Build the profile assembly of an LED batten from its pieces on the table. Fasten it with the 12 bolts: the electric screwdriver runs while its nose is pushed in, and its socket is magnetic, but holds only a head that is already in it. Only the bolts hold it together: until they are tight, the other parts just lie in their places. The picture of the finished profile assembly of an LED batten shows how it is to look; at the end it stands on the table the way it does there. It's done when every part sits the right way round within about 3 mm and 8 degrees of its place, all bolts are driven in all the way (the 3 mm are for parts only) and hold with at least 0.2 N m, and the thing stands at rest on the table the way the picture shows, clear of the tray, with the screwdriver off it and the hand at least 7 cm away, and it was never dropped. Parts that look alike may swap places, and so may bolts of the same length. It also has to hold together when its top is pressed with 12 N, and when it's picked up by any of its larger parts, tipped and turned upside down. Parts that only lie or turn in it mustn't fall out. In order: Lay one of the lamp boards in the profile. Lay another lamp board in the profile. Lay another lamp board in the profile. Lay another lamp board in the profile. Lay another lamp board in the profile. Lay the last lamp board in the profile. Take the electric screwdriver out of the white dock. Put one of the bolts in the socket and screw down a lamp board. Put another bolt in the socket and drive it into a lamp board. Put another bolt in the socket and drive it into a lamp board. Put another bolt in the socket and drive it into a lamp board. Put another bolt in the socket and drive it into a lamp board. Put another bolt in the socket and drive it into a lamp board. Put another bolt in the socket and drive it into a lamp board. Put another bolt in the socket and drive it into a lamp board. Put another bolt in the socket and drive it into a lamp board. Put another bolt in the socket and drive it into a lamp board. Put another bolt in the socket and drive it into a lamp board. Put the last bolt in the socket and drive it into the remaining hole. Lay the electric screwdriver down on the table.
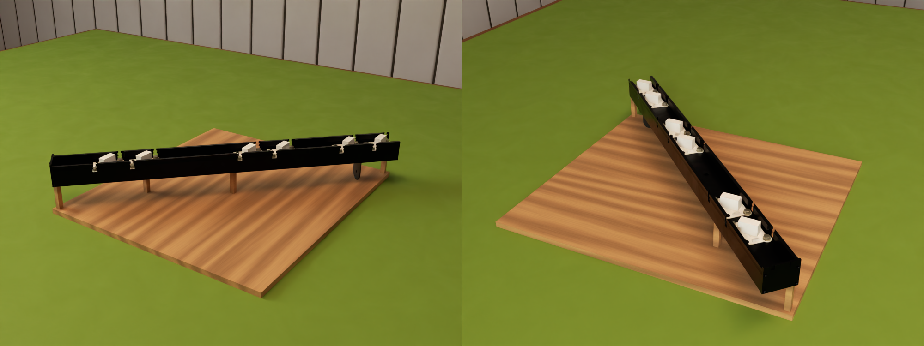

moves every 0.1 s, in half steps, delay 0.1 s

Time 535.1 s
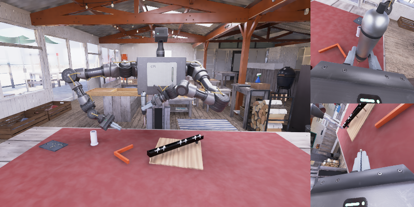C514 R442614524590539478460552424002e353530549 L475574515413549498497500600036e591561502

R562498482435478497500 L459496508
R562500485435480497500 L467504505
R562500485442484499500 L474510504
R564500485459490499500 L484516503
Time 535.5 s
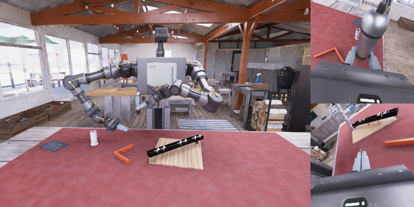C514 R454614521594527478474514405002e357540541 L467575517413549498497500600036e584562502

R564500485477494499500 L493518501499500501500
R557500489492498500500 L499516501
R541500492 L501512501
R523500495 L501506501
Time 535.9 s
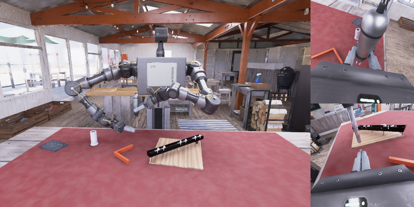C514 R466614518595523477477500403002e362547535 L465578517413548498497500600036e583566504

hold
R500498500
hold
hold
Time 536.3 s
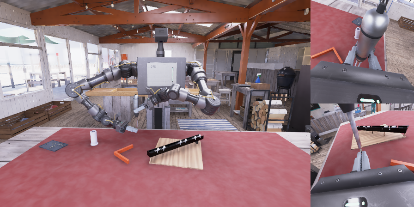C514 R468614517595523477477500403002e362548535 L465579517413549498497500600036e583566504

hold
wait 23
R501500501500500500509
R501496501
R501490501
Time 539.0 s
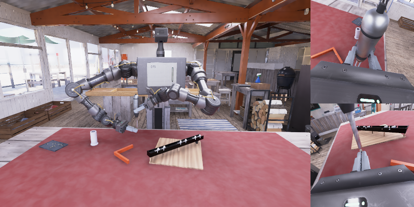C514 R468614517595523477477500403002e362548535 L465579517413548498497500600036e583566504

R500490500500500500509
R500492500500500500509
R500494500
hold
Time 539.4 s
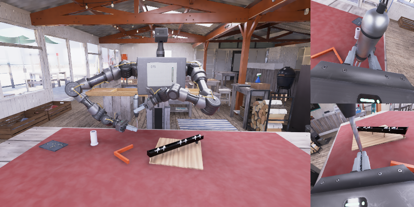C514 R468612517595523477477500403002e362547535 L465579517413548498497500600036e583566504

R500496500500500500509
R500494500
R500494500
R500494500499500499509
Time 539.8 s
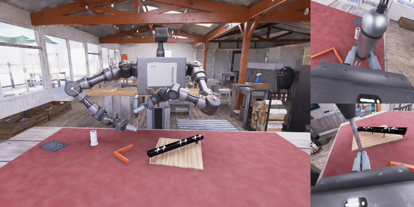C514 R468612517595524477477500403003e361546535 L465579517412548498497500600036e583566504

R501494501
R501494501
R501494501500500500500 L500498500
R500494500
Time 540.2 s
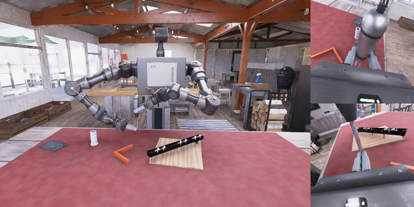C514 R468611517595523477477500403003e361546536 L465579517413549498497500600036e583566504

R500494500
R500494500
R501492501
R501492501
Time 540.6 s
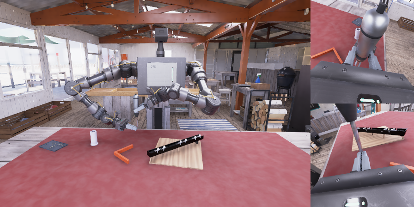C514 R468610517594524477477500403003e361545536 L465578517412548498497500600036e583566504

R500498500500500500500 L501498501
R500500500
hold
R500500500499500499500
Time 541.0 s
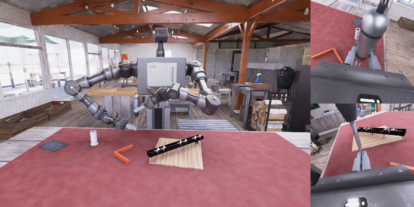C514 R468610517594524477477500403003e361545536 L465578517412548498497500600036e583566504

L500500500
hold
R501498501
R503496500500500494500
R503494500497500481500
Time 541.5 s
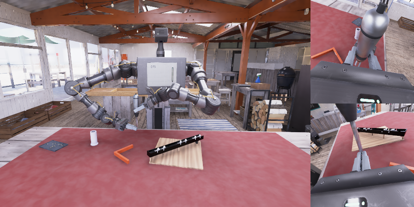C514 R468610517594523477477499403003e361545536 L465578517413548498497500600036e583566504

R504492499493500471500
R504490499490500466500
R503486500493500469500
R501486501
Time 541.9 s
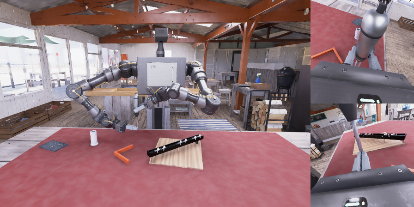C514 R468609517597505477477500403003e364553536 L465578517413549498497500600036e583565504

hold
hold
R501496501
R501502501
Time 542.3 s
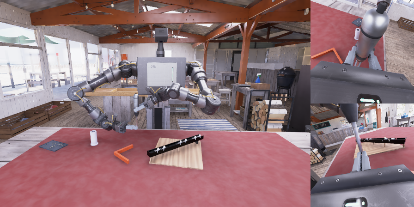C514 R468608517597501476476500403003e364553536 L465578517412548498497500600036e583566504

R501506501
R501506501
hold
R500498500
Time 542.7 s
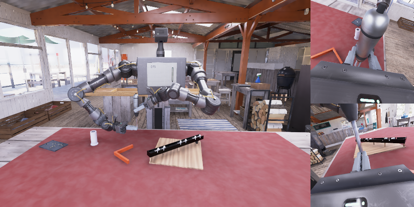C514 R468610517597500477477500403003e365555536 L465578517412548498498500600036e583566504

hold
hold
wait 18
R501498501499500499514
R501498501499500499508
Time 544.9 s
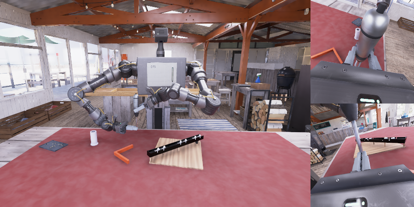C514 R468610517597500477477500403003e365555536 L465578517412548498498500600036e583566504

L500496500
R493498501 L500488500
R483502505 L500478500
R470502508 L501476501
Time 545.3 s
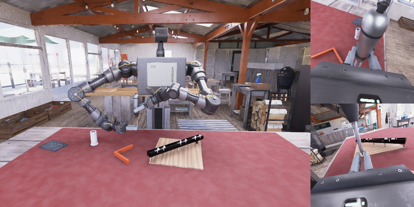C514 R467609517597499477477500403011e364554536 L465577517413549498497500600036e583564503

R460500512 L501476501
R466500510 L500482500
L500488500
hold
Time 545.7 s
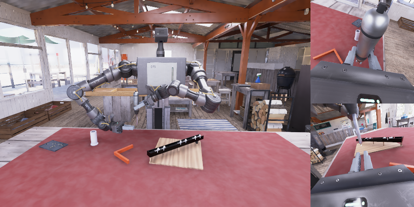C514 R461609519597500477477500403011e362551539 L465574517413549498498500600036e582561501

hold
hold
hold
hold
hold
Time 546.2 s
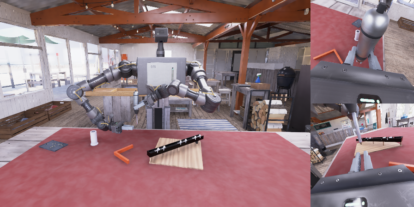C514 R461610519597500477477500403011e362551539 L465573517413548498497500600036e582561501

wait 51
R499500501 L503498500
R491500502500500503500 L517498498
R487498504501500504500 L537500496
R521498497502500509500 L563500495
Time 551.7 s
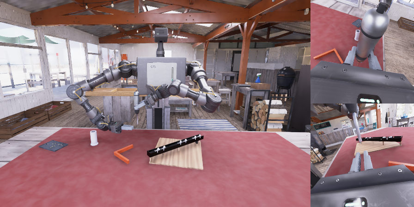C514 R460610519597501477477500403011e361550540 L468573516413549498497500600036e585561501

R570498488504500513500 L581500494
R606496480502500514500e534528451 L594500490
R614496477503500516500 L601502489
R613498479503500516500 L603502488
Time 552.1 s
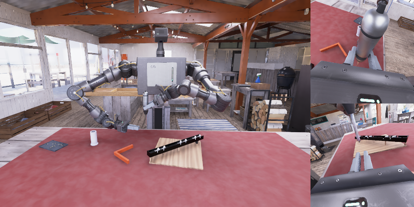C514 R477609516597510477477500403011e367554532 L486574515413548497497500600036e604560506

R609498480503500516500 L601504492
R610496479503500516500 L602502491
R612496477505500517500e574540430 L601504489
R614496477505500517500 L604502487
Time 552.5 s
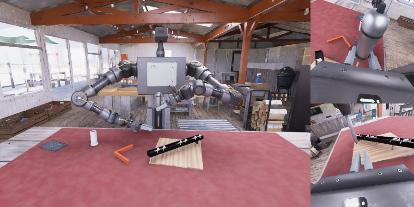C514 R499609511595521477477500403011e379563520 L506575513413548498497500600036e626558517

R613498479503500516500 L603502488
R609496480503500516500 L600500488
R609496480503500516500e605518429 L598502489
R607496478503500516500 L601502489
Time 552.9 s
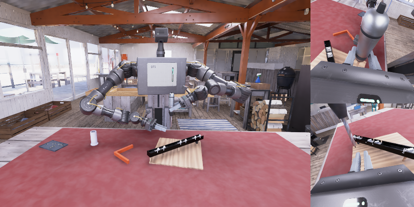C514 R521608507592532478477500403011e398569506 L526575510413548498498500600036e644552532

R610498479503500516500 L603502488e570454580
R610496479505500517500 L601502487
R609496480503500516500 L598500486
R603500480503500516500e624470447 L593500489
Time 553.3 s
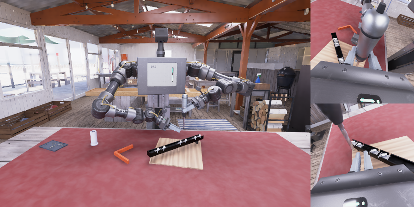C514 R544608502588542479477500403011e422568493 L546576508412548498498500600036e657543548

R597508482502500514500 L583502490
R580516484501500510500 L564508493
R559526487 L544514495
R536526492501500501500 L523516498
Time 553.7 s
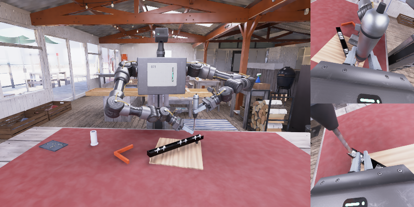C514 R561611499585548480477500403011e441566488 L560578506412548498498500600036e662538557

R521520497 L507516499
R508510500 L500510500
R503504500
hold
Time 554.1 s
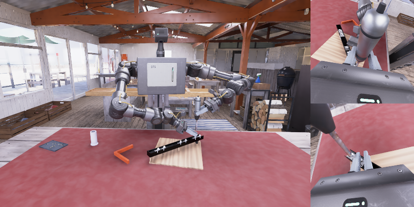C514 R564614498585548480477500403011e444567489 L561580506412548498497500600036e662539557

L499498501
hold
hold
hold
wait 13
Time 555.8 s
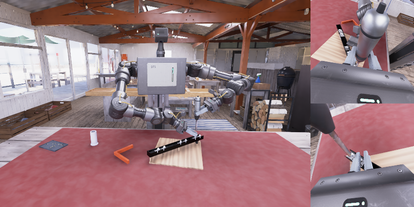C514 R564613498585548480477500403011e444567489 L561580506413548498497500600036e662539557

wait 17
R499502501
R496506501
R496508501
R497510500
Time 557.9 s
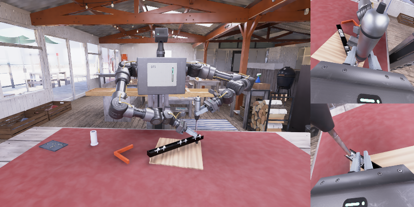C514 R563614498585548480477500403011e444567490 L561580506413548498497500600036e662539557

R500510500
R500510500
R500508500
R499510501
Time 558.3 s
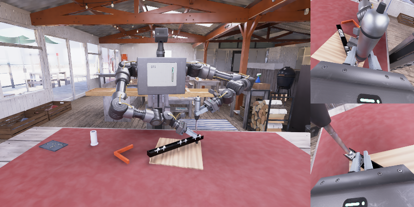C514 R563616498586548480477500403011e444568490 L561580506413548498497500600036e662539557

hold
R497510500
hold
hold
hold
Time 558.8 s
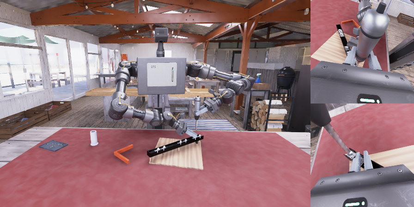C514 R563616498586547480477500403011e444569491 L561580506413548498497500600036e662539557

Re494520514
R499512499
R497510500
hold
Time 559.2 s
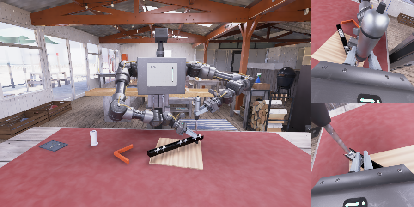C514 R563616498586547480477500403011e443571492 L561580506413548498497500600036e662539557

hold
hold
hold
hold
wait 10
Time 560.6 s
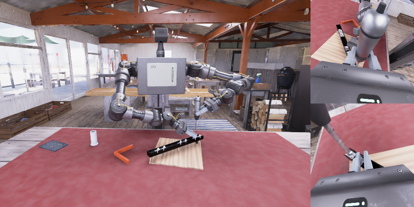C514 R563616498586547480477500403011e442571492 L561580506413548498497500600036e662539557

L500502500
L500508503496500498500
L497518506493500495500
L495526510492500494500
L494530511492500494500
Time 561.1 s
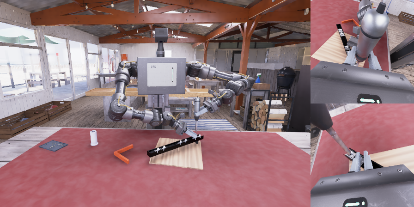C514 R563616498586547480477500403011e442571492 L561583507414550496498503600036e662540558

L494532511490500495500
L495526507
L498514504499500499500
L501502499499500499500
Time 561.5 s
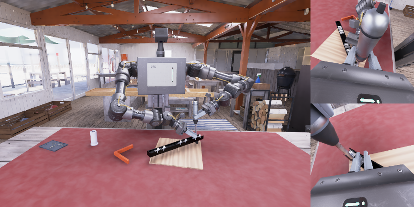C514 R563616498586547480477500403011e442571492 L560588509415552494498509600036e661542559

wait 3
L500498500
hold
L500500500
L499504499
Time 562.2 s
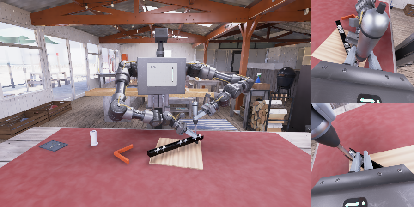C514 R563616498586547480477500403011e442571492 L560589509415553493498509600036e661542559

L499506499
L499504501
L498500504
L497498506
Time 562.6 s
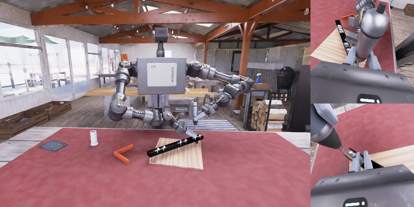C514 R563616498586547480477500403011e442571492 L559590509415553493498509600036e661543559

hold
L497500503
L497502503
hold
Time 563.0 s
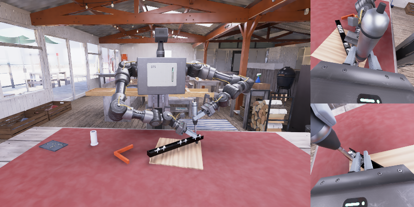C514 R563616498586547480477500403011e442571492 L559590509416554492498510599036e661543559

L499502501
L500500500
L502500496504500504500
L506498489508500506500
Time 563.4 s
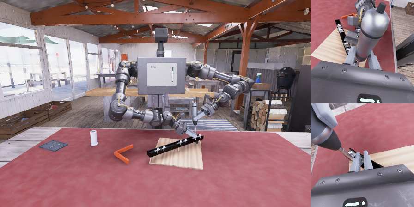C514 R563616498586547480477500403011e442571492 L559590509416553493498509600036e661543559

L508498488510500508500
hold
hold
L500500500
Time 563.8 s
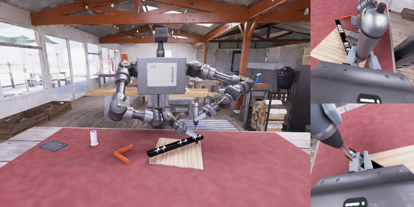C514 R563616498586547480477500403011e442571492 L560590507414551495497505600036e661543558

L499500501
hold
hold
hold
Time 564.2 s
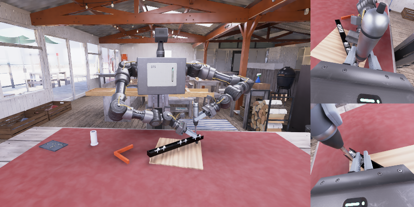C514 R563616498586547480477500403011e442571492 L560590508414551495497505600036e661543558

hold
L500498500
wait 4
L499498501
hold
hold
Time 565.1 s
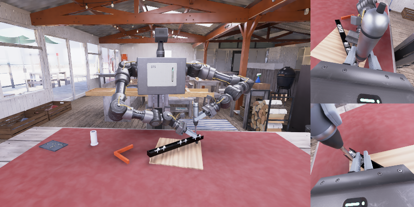C514 R563616498586547480477500403011e442571492 L560590508414551495497506600036e661543558

L497500503
hold
L500498500
hold
hold
